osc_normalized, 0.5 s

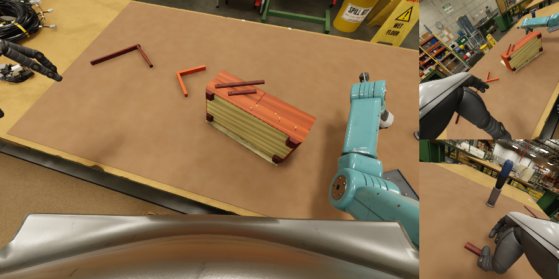R 498 -542 783, 29 -13 -95, -41 -91 0, 13, tips 17 27 106, 17 67 108, 6 43 74. L 370 360 1069, -9 -12 -99, -81 58 0, 96, tips 15 12 123, 21 -106 124, 4 -106 125. Base. Camera 133 1 1340, 46 1 -89, 2 -100 0

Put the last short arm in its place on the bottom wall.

[0.030, 0.057, -0.139, -0.064, -0.126, 0.019, 0.74, 0.000, 0.000, 0.000, 0.000, 0.000, 0.000, 0.000, 0.000, 0.000, 0.000, 0.000, 0.000, 0.000, 0.000, 0.000, -1.00, 0.000, 0.000, 0.000, 0.000, 0.000, 0.000, 0.000, 0.000, 0.000, 0.000, 0.000, 0.000]
